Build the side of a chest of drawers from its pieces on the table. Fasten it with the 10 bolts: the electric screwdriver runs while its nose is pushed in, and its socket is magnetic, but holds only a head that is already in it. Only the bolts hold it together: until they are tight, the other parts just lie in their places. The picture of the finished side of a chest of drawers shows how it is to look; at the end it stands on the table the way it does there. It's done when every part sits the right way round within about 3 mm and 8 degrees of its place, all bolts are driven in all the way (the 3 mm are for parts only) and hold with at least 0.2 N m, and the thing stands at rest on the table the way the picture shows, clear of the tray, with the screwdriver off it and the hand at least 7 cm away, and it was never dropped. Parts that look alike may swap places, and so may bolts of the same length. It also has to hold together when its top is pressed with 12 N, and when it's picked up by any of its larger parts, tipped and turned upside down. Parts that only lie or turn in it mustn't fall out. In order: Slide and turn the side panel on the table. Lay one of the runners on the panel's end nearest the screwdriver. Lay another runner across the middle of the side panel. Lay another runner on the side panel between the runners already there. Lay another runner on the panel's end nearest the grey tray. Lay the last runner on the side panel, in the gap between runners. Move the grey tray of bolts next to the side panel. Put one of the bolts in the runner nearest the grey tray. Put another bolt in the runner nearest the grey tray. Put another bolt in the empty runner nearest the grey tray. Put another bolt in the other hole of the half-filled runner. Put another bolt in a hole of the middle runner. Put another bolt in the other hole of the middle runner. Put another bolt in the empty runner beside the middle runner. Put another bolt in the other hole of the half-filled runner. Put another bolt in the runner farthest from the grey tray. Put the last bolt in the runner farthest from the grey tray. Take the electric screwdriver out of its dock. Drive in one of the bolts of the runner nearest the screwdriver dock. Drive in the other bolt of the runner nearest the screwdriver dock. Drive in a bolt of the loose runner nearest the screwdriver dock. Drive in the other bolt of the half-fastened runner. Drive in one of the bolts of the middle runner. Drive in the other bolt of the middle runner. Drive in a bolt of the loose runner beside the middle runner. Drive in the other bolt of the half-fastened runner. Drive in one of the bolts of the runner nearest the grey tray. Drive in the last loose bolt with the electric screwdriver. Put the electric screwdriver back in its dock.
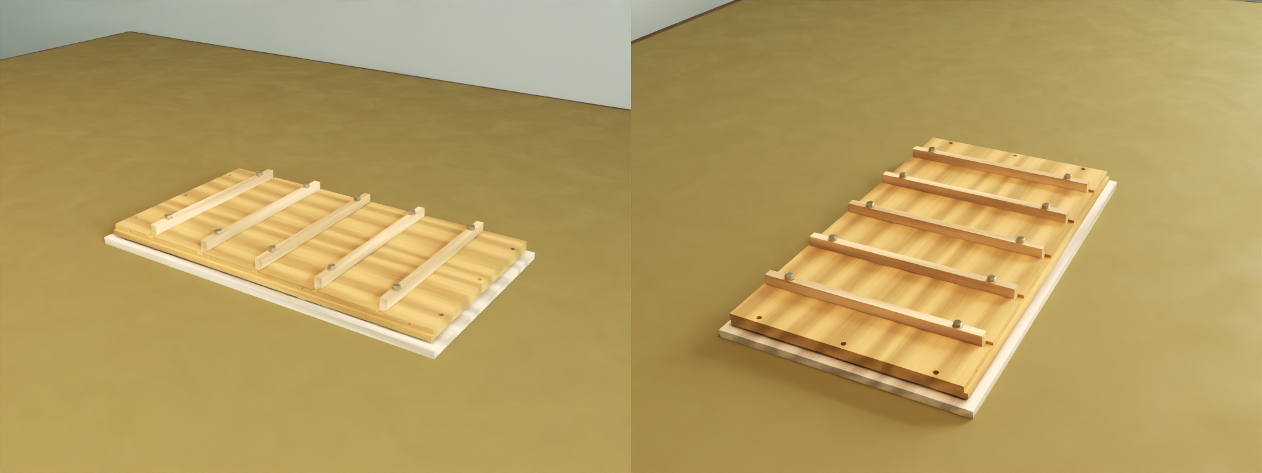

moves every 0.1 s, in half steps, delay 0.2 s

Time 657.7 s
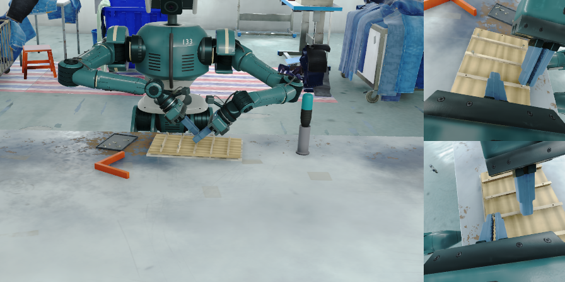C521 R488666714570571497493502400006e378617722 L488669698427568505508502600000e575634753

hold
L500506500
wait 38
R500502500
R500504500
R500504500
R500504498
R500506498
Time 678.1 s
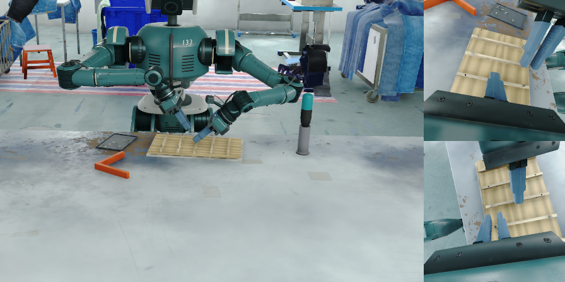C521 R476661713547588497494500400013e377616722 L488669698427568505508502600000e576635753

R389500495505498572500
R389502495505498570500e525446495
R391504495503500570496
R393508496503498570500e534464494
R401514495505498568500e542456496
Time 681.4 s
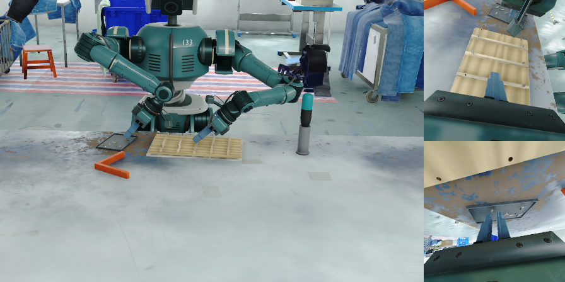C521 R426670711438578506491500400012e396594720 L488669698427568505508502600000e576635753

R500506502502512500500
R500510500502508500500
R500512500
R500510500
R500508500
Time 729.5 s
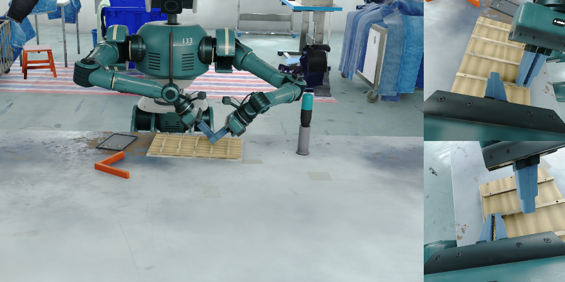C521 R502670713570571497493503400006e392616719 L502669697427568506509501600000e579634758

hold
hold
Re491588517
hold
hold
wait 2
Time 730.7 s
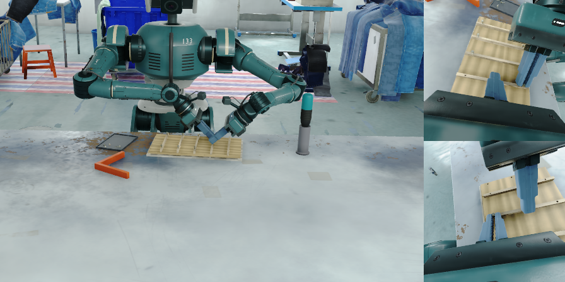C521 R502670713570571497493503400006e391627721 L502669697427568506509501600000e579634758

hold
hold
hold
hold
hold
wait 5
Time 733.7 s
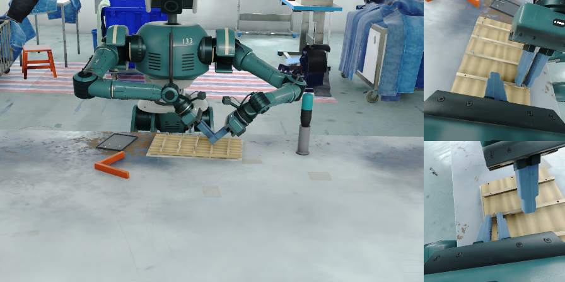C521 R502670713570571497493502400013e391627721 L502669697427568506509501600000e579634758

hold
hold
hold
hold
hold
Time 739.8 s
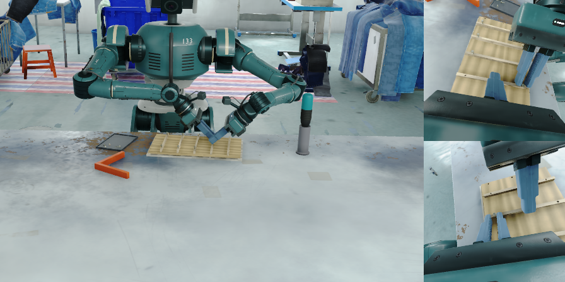C521 R502670713570571497493502400013e391627721 L502669697427568506509501600000e579634758

hold
hold
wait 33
R500500498
R500496498
R500488498
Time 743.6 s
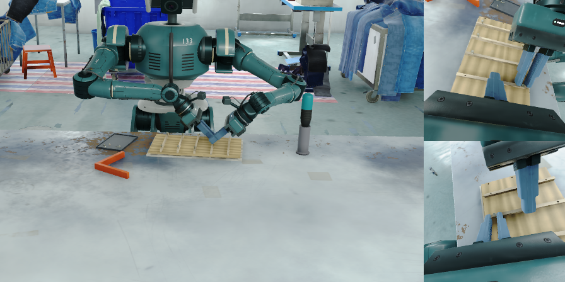C521 R502670713570571497493502400013e391627721 L502669697427568506509501600000e579634758

R500480498
R494474497501500504500
R483472495500500508500
R463474493501500518500
R439480486500500531500
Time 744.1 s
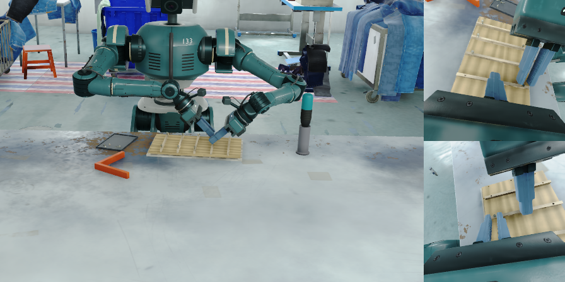C521 R501665713569573497493503400013e390623720 L502669697427568506509501600000e579634758

R418486482502498543500
R400492479502498551503
R390498477502498555500
R386502476503498558496
R383502474503498560500
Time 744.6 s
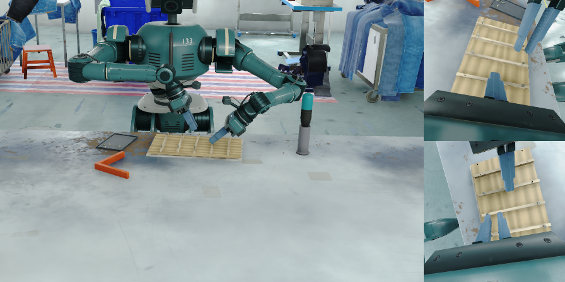C521 R480660708538592498493501400016e386608719 L502669697427568506509501600000e579634758

R385502474503498560500e504454503
R385502474503498558500
R387500474503498558500
R386504476503498558500
R392512477502498555500e514480501
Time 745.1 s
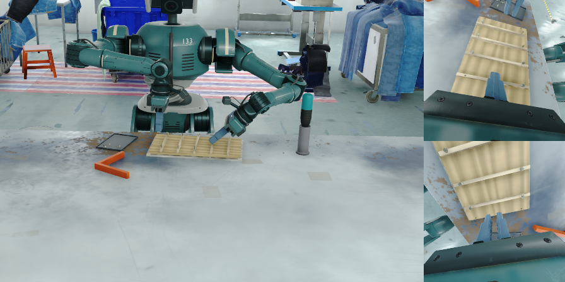C521 R449660701485599500495500400012e387598720 L502669697427568506509501600000e579634758

R404520478502498551500e522476500
R422526481502498543500
R444530485502500531500
R465532491501500518500
R483526495500500510500
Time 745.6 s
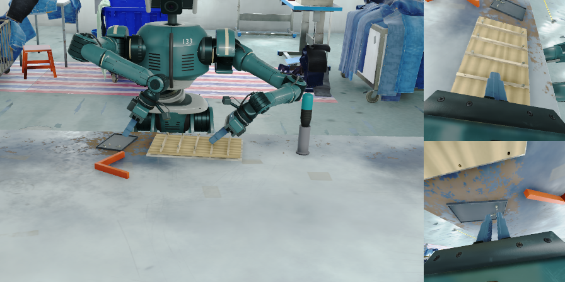C521 R424664696443582502497500400012e391595720 L502669697427568506509501600000e579635758

R496518497
R500510498
hold
R500502500
hold
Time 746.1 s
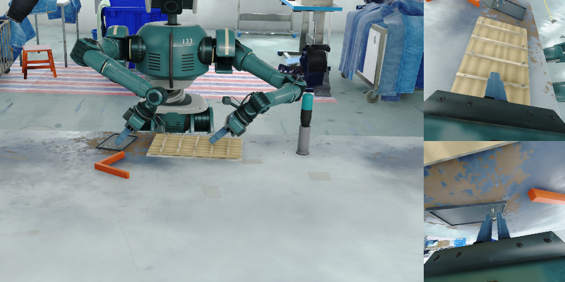C521 R421669695438578502496500400012e392598719 L502669697427568506509501600000e579635758

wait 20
R500502500500504500500
R500502500500510500500
R502504500500514500500
R502508500500514500500
R500510500
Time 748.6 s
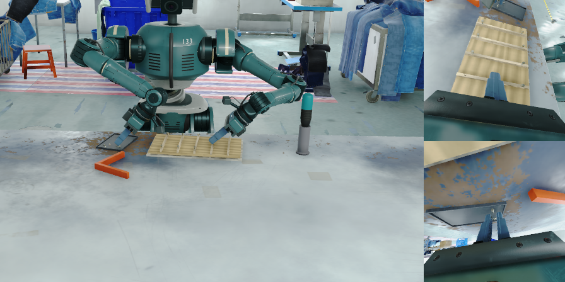C521 R421670695438578505491500400012e392599719 L502669697427568506509501600000e579635758

R498512500
R500510500
R500508500
R500506500
hold
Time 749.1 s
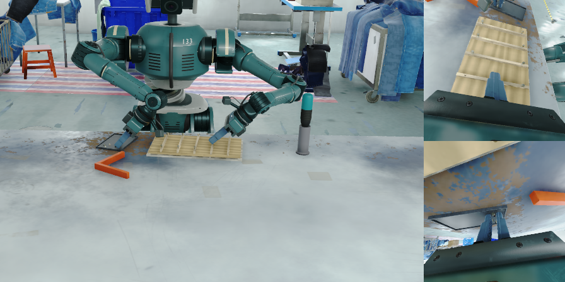C521 R421672695438578508487500401012e393601719 L502669697427568506509501600000e579635758

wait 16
R500504500500500498488
hold
R500504500500500500500
hold
hold
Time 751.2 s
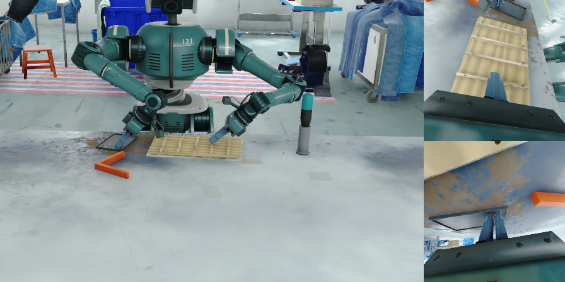C521 R421672695439578509486500401006e393601719 L502669697427568506509501600000e579635758

hold
L502508500
hold
L502506500
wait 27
R498500498
R498496498
R505488497501500496500
R513478496500500492500
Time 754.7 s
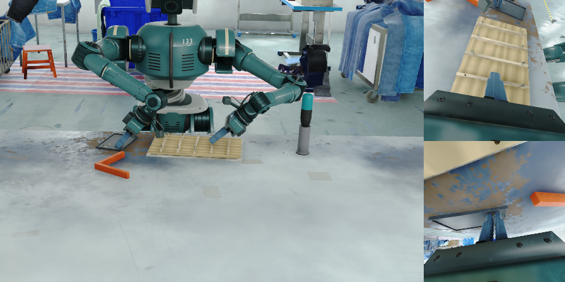C521 R421672695439579509486500401006e393601719 L502669697427568506509501600000e579635758

R529468495499500484500
R548462493499500473500
R567464488497498463500e491478504
R582468485497498453500
R594476485496498448500
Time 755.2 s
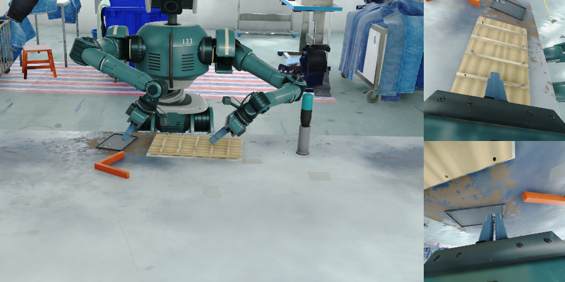C521 R434663693460592506488502401006e391596720 L502669697427568506509501600000e579634758

R601488483494498446500
R605496481494498446500
R608498480494498446500
R610500480494498446500
R612500481494498444500
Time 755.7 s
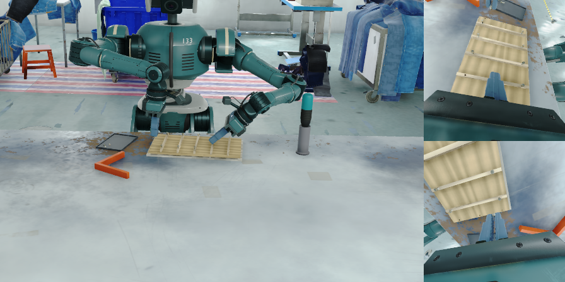C521 R459660688505600502490503400006e390600719 L502669697427568506509501600000e579634758

R612500481494498446500
R610500480492498446500
R603500481492500448500
R591502483493500454500e518548501
R572510487495500462500
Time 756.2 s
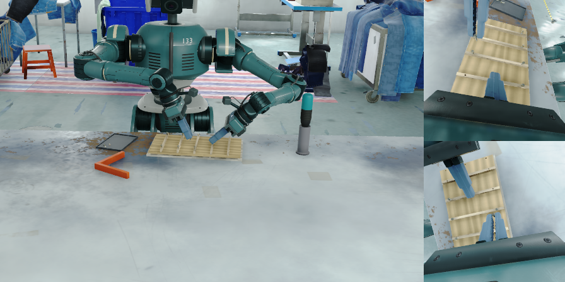C521 R491660683556582497493501400006e394613718 L502669697427568506509501600000e579634758

R552518492495500473500
R530524493497500485500 L500508502
R513522498
R504518501500500498500
R500514500 L502506500
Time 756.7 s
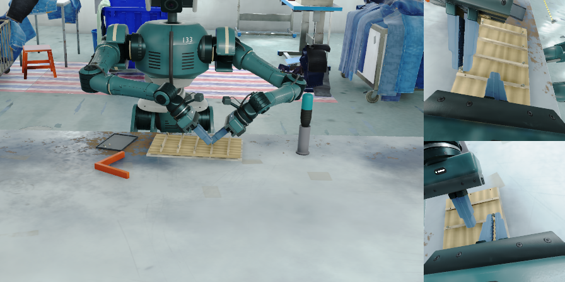C521 R500664681570572495493499400006e398622719 L502669697426568506509501600000e579634758

hold
R500502500
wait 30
R498502500
R498504500
R498506500
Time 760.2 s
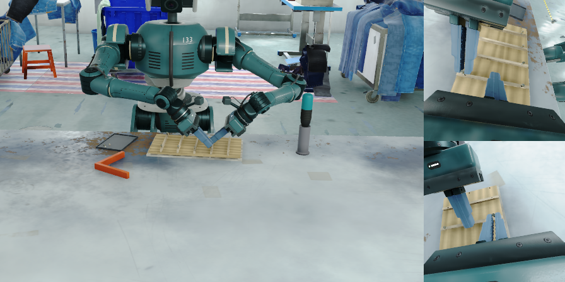C521 R500665681570571495493499400006e397623719 L502669697427568506509501600000e579634758

R500506500
R500506500
hold
R500504500
R500506500
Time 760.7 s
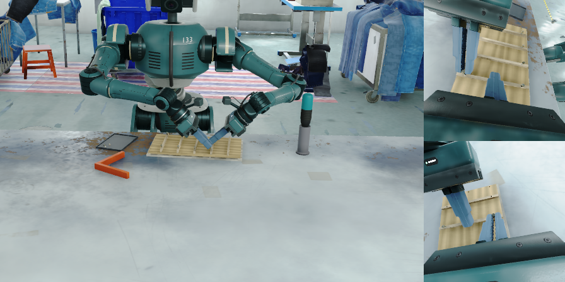C521 R500667681570571495493500400006e397624719 L502669697427568506509501600000e579634758

R500506500
R500506500
hold
R500504500
R500504500
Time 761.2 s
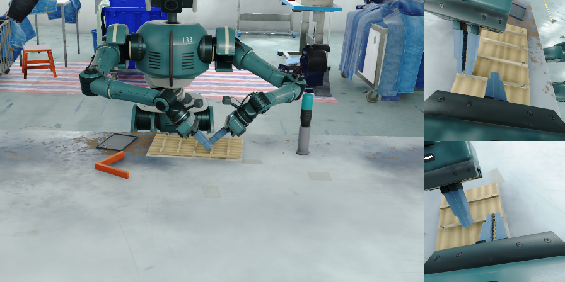C521 R500668681570571495493499400006e397624720 L502669696427568506509501600000e579634758

R500506500
hold
R500504500
R500504500
R500506500
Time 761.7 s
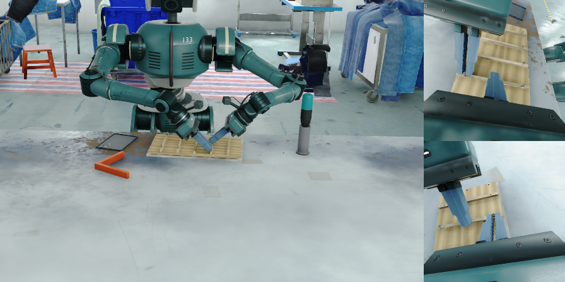C521 R500669681570571495493499400006e397625720 L502669696427568506509501600000e579634758

hold
hold
hold
hold
Re502518502
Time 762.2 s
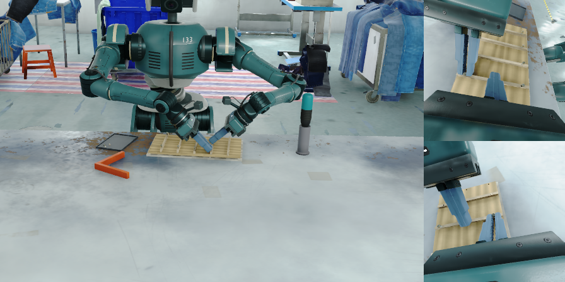C521 R500669681570571495493499400006e397625720 L502669697427568506509501600000e579634758

hold
hold
hold
hold
hold
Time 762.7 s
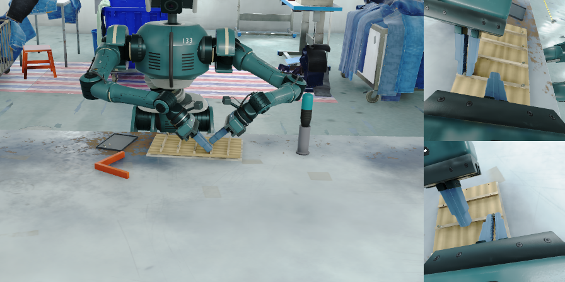C521 R500669681570571495493499400006e398627720 L502669697427568506509501600000e579634758

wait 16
R500502500500500500514
R500502500500500500507
hold
R500500498
hold
hold
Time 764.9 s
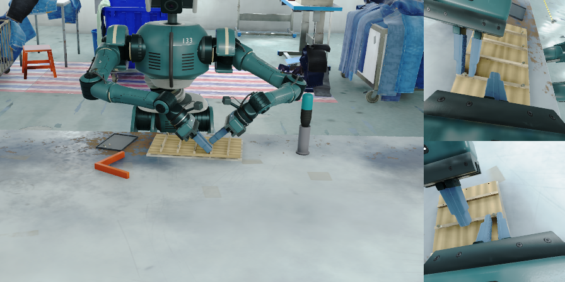C521 R500670681570571495493499400013e397627720 L502669697427568506509501600000e579634758

hold
hold
hold
hold
hold
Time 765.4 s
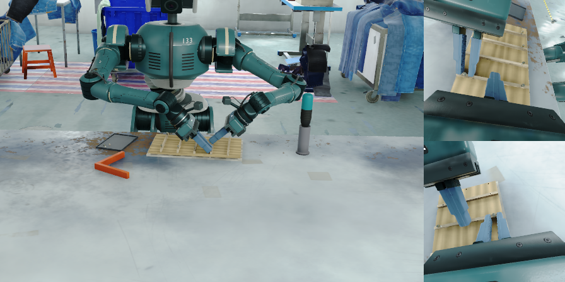C521 R500670681570571495493499400013e397627720 L502669697427568506509501600000e579634758

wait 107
R500498500
R500494500
R500486500
R500480500
R494476501496496501500
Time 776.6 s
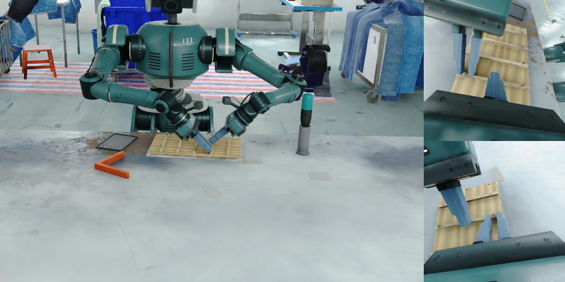C521 R500668681570571495493499400013e397627720 L502669697427568506509501600000e579634758

R485474501491494502500
R471474503482488507500
R452476507469478510500
R433480510459470514500
R416488512450464517500
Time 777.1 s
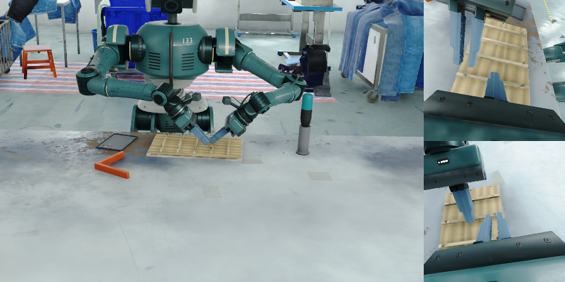C521 R495662682568573492501488401013e390621720 L502669697427568506509501600000e579634758

R410492513447460520500
R410496515449458523500
R410500515450458525500
R408502513450458527500
R408502513452458529500
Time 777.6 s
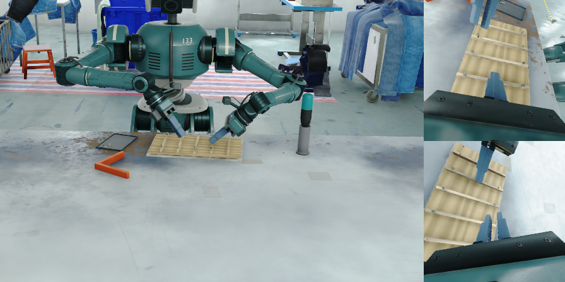C521 R471658685560577478540448424013e368615726 L502669697426568506509501600000e579634758

R408502515453458532503
R408504515455456534500e436474549
R406502515456456536495
R404502514458456539500
R404506514460456541500
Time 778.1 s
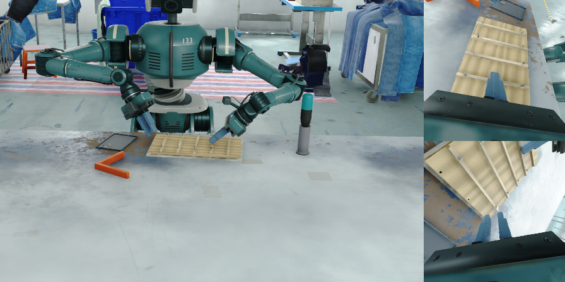C521 R446658689548580464578442476016e349609740 L502669697427568506509501600000e579634758

R406510515461454543500
R408514515463456544500
R416522512465460542500
R429530511472466537500
R448532508481474527500
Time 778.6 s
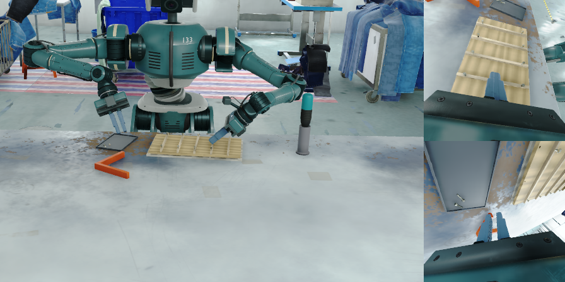C521 R420661694535579450593478530011e335608759 L502669697426568506509501600000e579634758

R469530504489484516500
R485524501494492509500
R494518499
R498512500
hold
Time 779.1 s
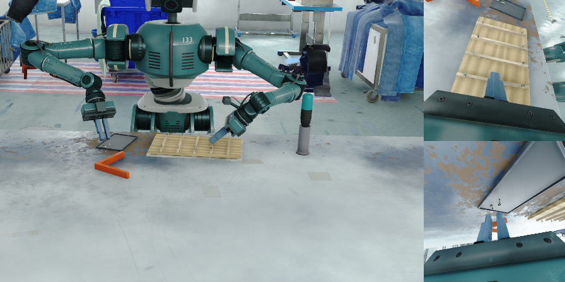C521 R411668696530578445588501548011e332610765 L502669697427568506509501600000e579634758

hold
hold
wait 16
R500502500500502500500
R500506500500504500500
R500508500
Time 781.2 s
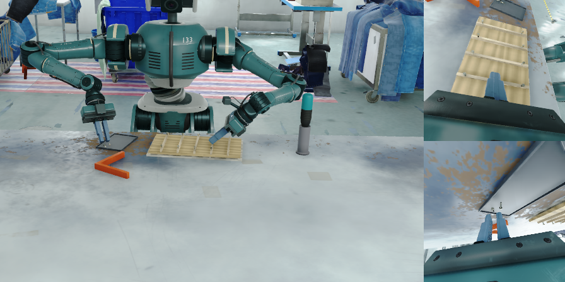C521 R410669696529578445588500547011e332610765 L502669697427568506509501600000e579634758

R500510502502502500503
hold
R500504500500500500495
R500502498500496500500
R498500498500492500500
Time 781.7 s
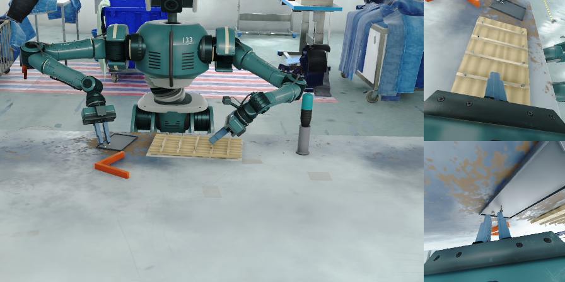C521 R410671696528578445589500546013e333611764 L502669697427568506509501600000e579634758

R496500497500494500500
R498500500500496500500
R500502500
R500506500
R500508500
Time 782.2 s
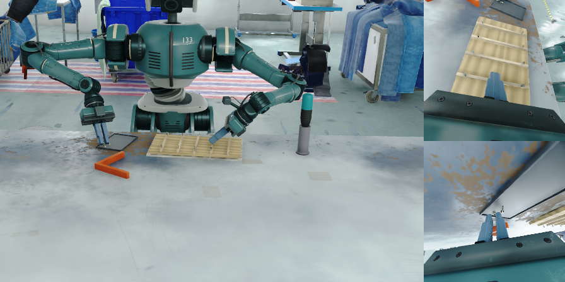C521 R410671696531578446587500550009e332611765 L502669697427568506509501600000e579634758

R500506500
R500504500
hold
hold
hold
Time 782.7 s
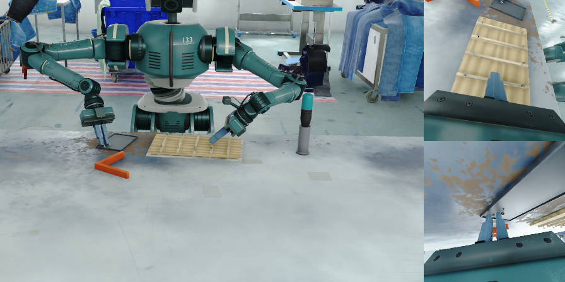C521 R410672696531578446587500550009e332611765 L502669697427568506509501600000e579634758

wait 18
R500500498500502500500
R500500498500504500500
R501500496500508500500
R501500496500510500500
R502502498
R500504500500502500500
R500504500
